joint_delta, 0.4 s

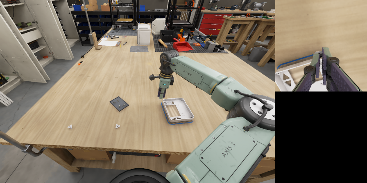R joints 61 102 -88 94 -78 91 -48, 745 -121 83, 0 1 -100, 99 -16 0, 3. Torso joints 581. Base. Camera 240 4 558, 75 3 -66, 5 -100 0

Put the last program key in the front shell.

R543485494427479513292497 B500500500
